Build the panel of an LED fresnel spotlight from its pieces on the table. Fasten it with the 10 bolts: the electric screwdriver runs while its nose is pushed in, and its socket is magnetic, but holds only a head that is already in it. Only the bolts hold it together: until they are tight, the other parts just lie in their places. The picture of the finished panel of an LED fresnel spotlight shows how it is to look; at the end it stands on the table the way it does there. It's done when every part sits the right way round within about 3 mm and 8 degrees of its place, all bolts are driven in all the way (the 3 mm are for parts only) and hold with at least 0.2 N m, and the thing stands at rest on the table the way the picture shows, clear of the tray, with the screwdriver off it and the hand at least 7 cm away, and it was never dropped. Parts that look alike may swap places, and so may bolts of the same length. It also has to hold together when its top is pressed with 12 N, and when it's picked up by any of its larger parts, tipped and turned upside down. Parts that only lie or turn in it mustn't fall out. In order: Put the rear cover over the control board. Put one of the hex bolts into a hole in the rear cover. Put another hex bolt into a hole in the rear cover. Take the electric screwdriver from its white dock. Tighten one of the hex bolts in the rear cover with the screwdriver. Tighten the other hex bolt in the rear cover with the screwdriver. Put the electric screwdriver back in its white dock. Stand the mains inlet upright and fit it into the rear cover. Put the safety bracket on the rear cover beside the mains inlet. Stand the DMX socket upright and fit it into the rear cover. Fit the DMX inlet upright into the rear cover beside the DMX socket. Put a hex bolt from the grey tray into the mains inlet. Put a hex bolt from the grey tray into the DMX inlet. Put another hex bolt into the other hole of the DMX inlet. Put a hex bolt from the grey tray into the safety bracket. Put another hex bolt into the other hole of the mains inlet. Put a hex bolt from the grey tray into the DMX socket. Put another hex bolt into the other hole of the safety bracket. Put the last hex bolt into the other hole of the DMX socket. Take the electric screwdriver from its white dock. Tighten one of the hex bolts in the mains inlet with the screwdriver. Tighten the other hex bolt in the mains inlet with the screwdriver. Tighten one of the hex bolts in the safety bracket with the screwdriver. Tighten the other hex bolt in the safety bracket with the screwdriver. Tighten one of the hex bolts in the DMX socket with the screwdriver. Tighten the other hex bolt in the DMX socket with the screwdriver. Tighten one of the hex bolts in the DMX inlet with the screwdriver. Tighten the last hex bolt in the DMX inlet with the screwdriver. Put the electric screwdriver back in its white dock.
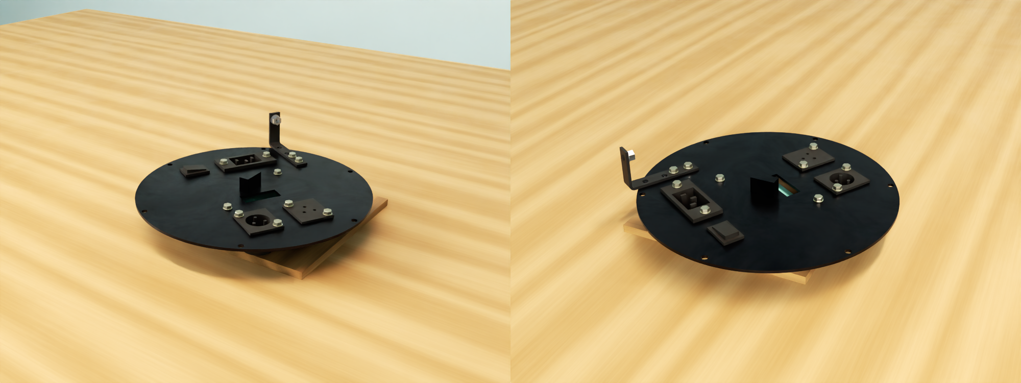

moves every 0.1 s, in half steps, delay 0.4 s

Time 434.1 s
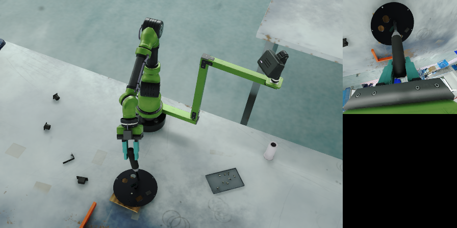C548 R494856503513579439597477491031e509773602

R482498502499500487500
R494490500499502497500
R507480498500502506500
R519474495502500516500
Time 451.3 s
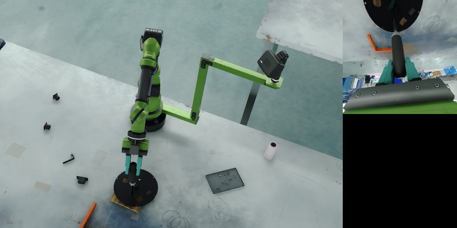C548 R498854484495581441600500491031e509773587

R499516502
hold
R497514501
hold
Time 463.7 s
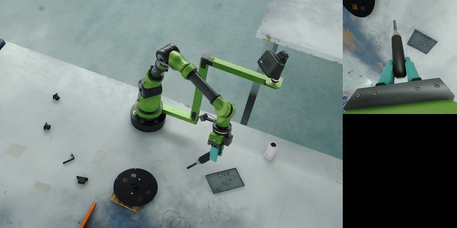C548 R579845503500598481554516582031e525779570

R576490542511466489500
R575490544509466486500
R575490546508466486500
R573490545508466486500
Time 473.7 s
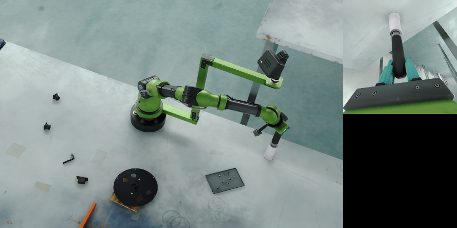C548 R655860554548581534441500581031e551807547

hold
hold
hold
hold
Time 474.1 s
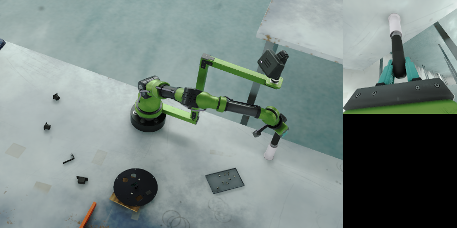C548 R655861554548581534441500581031e550808545

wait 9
R500500500500500500517
hold
hold
hold
hold
hold
hold
hold
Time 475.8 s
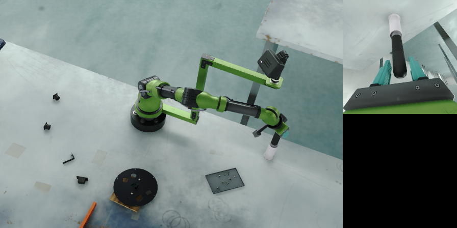C548 R655861554548581534441500581048e551808545

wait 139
R500496500
R500482500
R500468500
R500454500
R498446499
R499446497
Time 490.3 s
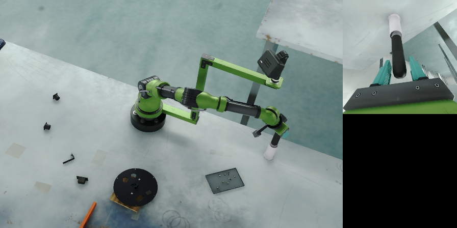C548 R655861554548581534441500581048e551808545

R495450490499502502504
R482466469500508504500
R466486448503514508500
R453504428504518512500
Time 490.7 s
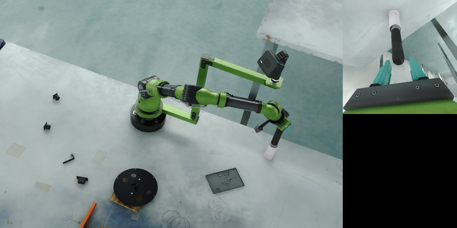C548 R654852553548581534441500581048e550806548

R443514418503522514500
R437518414503524514500
R433520417506522513500
R430522420506522513500
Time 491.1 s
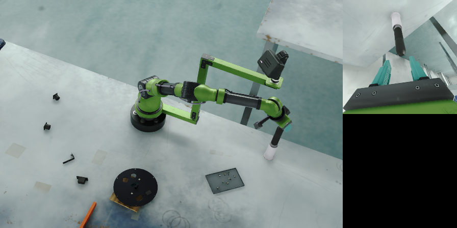C548 R652844549547582533445499583050e549803549

R427522423503524514500
R424520426501524513500
R422520429501524513505
R420520431503524514500e458496486
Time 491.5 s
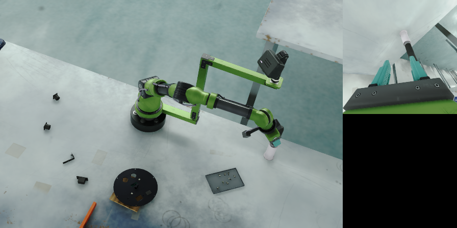C548 R637848529543586528461490592052e541802545

R417520432502526511503
R413522437502526511500
R411520440502526511500
R410520444502526511500
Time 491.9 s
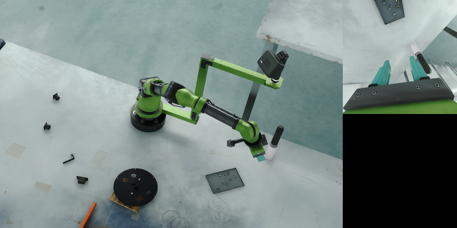C548 R621852513540589522480485597052e533800542

R409520448502526511500
R406522453500526511500
R405522457500526511503
R402520460501528509500
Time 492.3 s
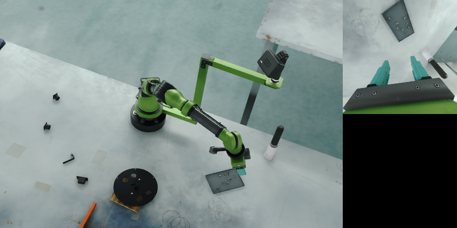C548 R603857499536592516500483598055e523799540

R401520462501528509504
R399520468501528509500
R399520472499526508500
R396522475498528510500
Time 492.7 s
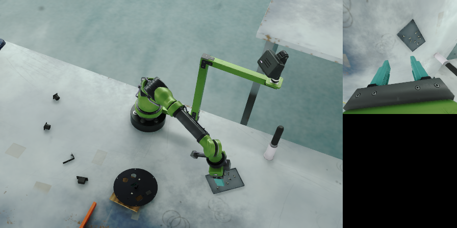C548 R582861489531594510521483596055e514796541

R397522478498528510500
R395522483499528508500
R395522490500530506503
R395522494498530506500
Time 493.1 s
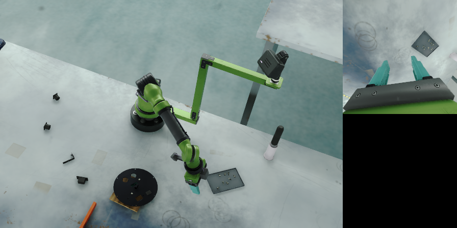C548 R561866482527596504541484590059e506793544

R396520499497530507504e465490523
R396520503497530507500
R396522507498530506500
R395522511496530505500
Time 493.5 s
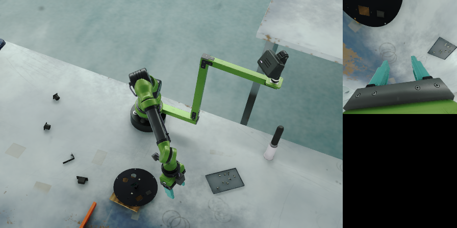C548 R538870478522598498560488579059e499791548

R394522515496530505500
R396522520496530505500
R398522525494532504503
R399522530494532504500
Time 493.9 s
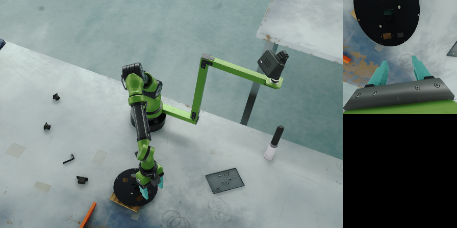C548 R516875478516598492577493563063e492789553

R400522532495532502500
R400522537495532502500
R404522543493532502500
R409522548491532501500
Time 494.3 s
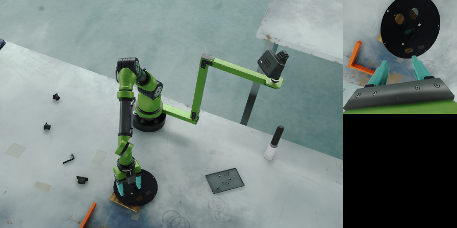C548 R496879482511598486588496547063e487786559

R411524554493532502500
R414522557491534501500
R418522558492532499500
R426524553492528499500
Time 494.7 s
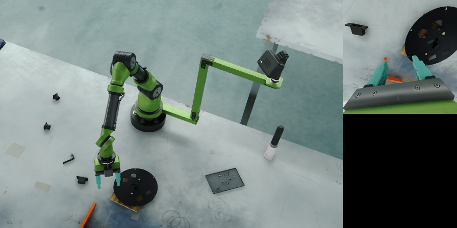C548 R472885490505598479598500521066e483785565

R443526542494524500500
R469528520
R489528502500504500500
R497516497
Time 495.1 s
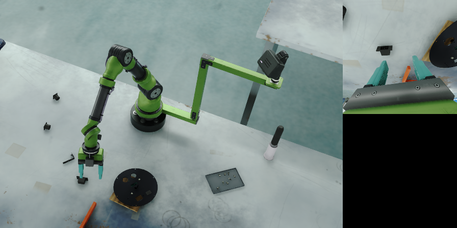C548 R453889502499596472600500497066e479784572

hold
hold
hold
hold
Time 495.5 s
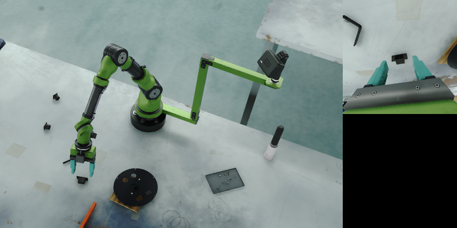C548 R445895508496595469599500486066e474786573

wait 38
R500502500500500500503
R500510496
R500520494500500500495
R499528491
R497528490500500500495
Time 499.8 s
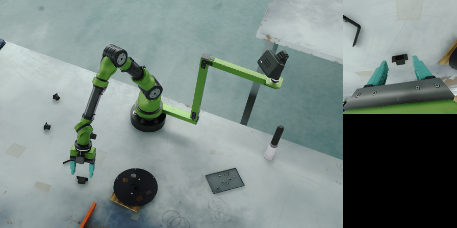C548 R445896507496595470599500486066e474786573

R498522493
R500514496500500500495
R499508497500500500494
R500502500500500500495
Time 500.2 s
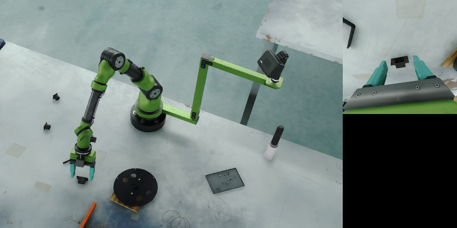C548 R444901506496595470599500486069e472788570

R500500500500500500495
R500500500500500500495
R500500500500500500495
R500500500500500500495
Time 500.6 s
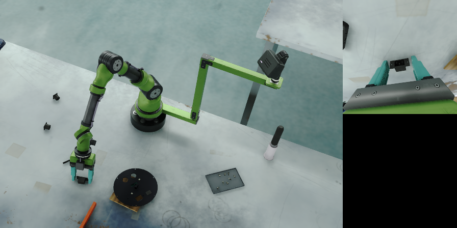C548 R444903505496595470599500486055e470790568

hold
R500500500500500500495
hold
R500500500500500500495
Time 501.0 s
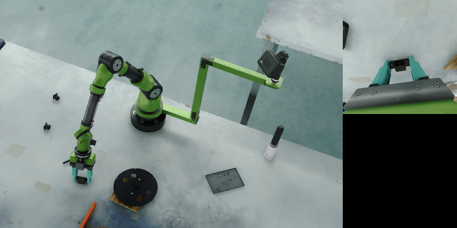C548 R444903505496595470599500486050e470790568

R500500500500500500495
hold
hold
hold
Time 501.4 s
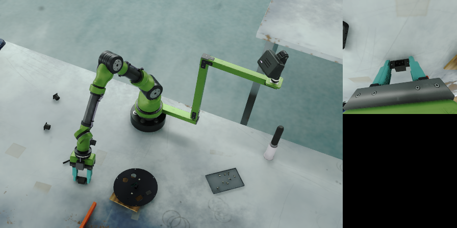C548 R444903505496595470599500486048e470790568

hold
hold
hold
hold
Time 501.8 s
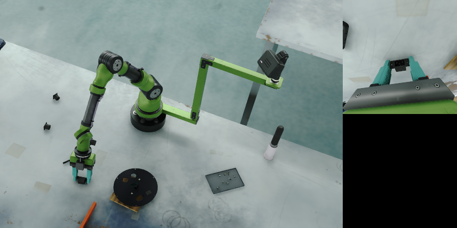C548 R444903505496595470599500486048e470790568

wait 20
R500498500
R500486500
R500472500
R497468501505498504500
R496474500514494509500
R491486501527486519500
R489498502537480525500
R484502502544478530500
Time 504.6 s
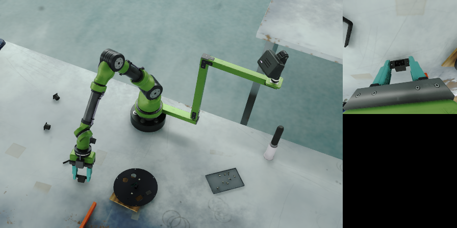C548 R444899505496595470599500486047e472789569

R482502502549476529500
R482500502551476528500
R484500502553478525500
R484500502554478521500
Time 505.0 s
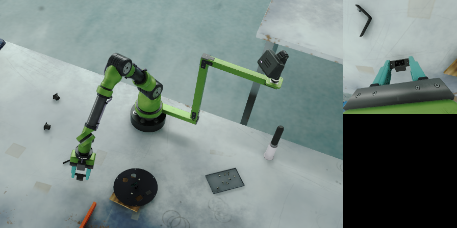C548 R443897505486598486599513497047e479788563

R484498502555480519500
R487496501556482517500
R487496501557482513500
R487496501558484510500
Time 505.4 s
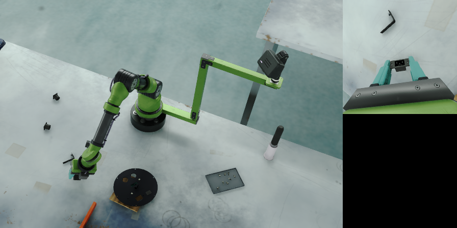C548 R439897506464591522592530525047e486794548

R487496501559488508500
R489494500557490507500
R491496501552492505500
R494502500539496504500
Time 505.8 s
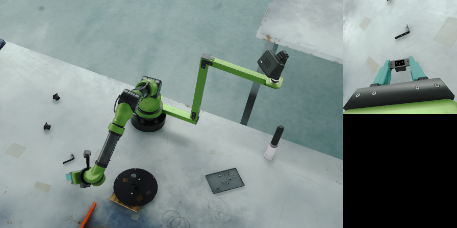C548 R436896506451574547584525547047e491807535

R494508498525498503500
R496518499511498500500
R500526500
R500524500500500500500
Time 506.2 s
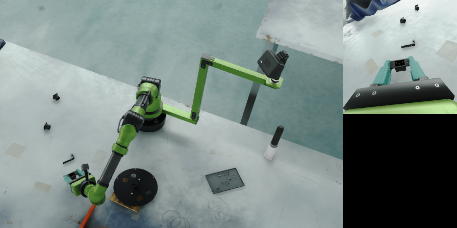C548 R433895506444544570579504561047e495826525

R500516500
hold
R500504500
hold
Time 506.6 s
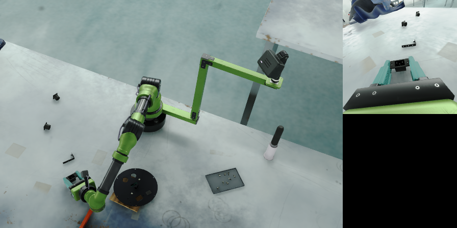C548 R433900506443538573578500562047e496835522

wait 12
R500504500500500500514
R500504500500500500512
hold
hold
hold
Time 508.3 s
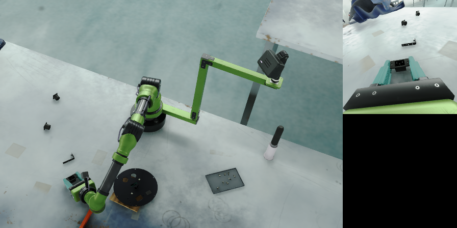C548 R433900506443538573579500562047e495836522

hold
R500500500
hold
hold
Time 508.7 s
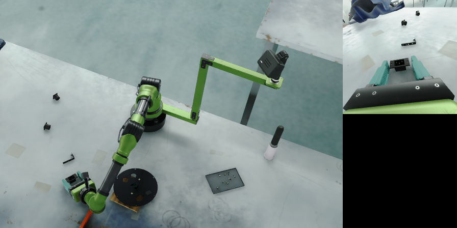C548 R433901506443537573579500562059e495837522

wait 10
R507494492
R515486484
R517476479496502500500
R514466480489504502497
R509454488474512505507
R501444498459518508505
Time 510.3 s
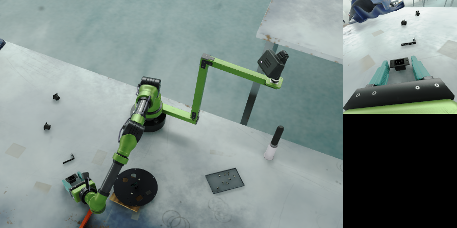C548 R434900505443538573579500562059e496837522

R496438505450522509500
R495436507447524510500
R495456507448530508505
R496484505451534505505
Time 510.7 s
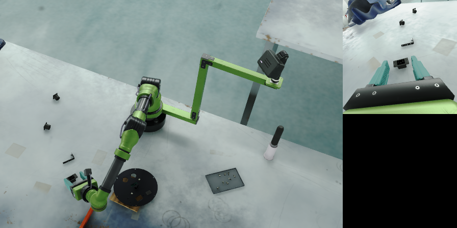C548 R436893501445543571581508558059e497832523

R499502504452536503506
R499504504452536503505
R497504503454538502500
R497506503456542498500
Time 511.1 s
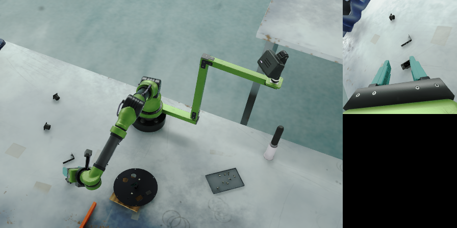C548 R435881503453566559588532535051e494811531

R499506504457542494500
R499506502460542493496
R499512502461544491500
R499520504463546490500
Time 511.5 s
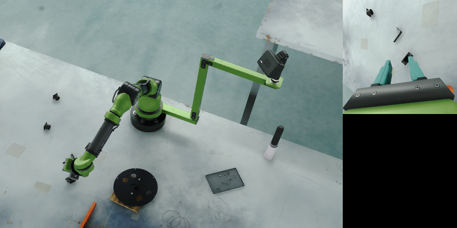C548 R435882503468585542592539491044e490802539

R497528503465548486500
R497534503468548483500
R497534503473540486500
R499532502478530490500
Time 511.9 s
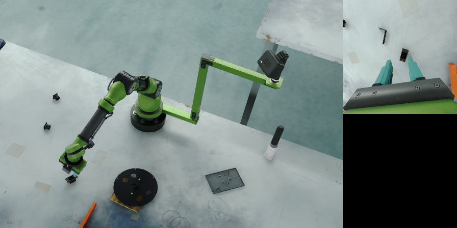C548 R434884504482595525586528457040e486796547

R499530502487516495500
R500528500496506499500
R500520500
R500508500
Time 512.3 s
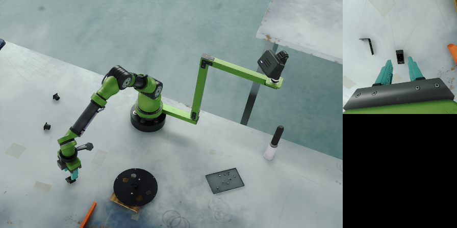C548 R434890504497600505567506426040e480794552

hold
hold
hold
hold
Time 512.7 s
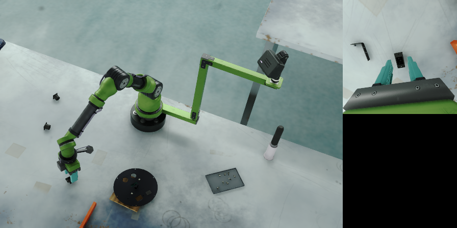C548 R434896505500600500561500421040e478796552

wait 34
R500500500500500500494
R500508500
R500514500
R500516500500498500500
R500512500500498500495
R500508500
R500502500500500500495
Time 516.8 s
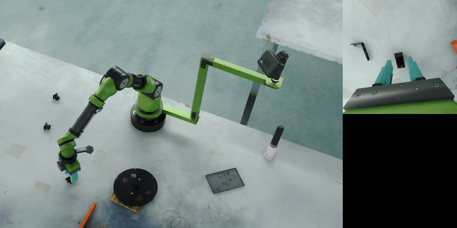C548 R434897505499600500561500421040e478796552

hold
R498500499500500500495
hold
R500500500500500500495
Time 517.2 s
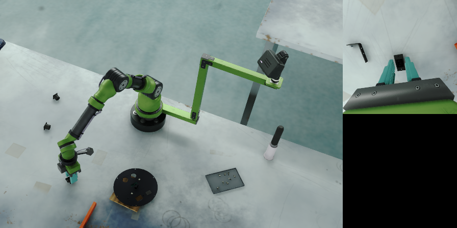C548 R434899505500600500562500422030e477797551

hold
hold
hold
hold
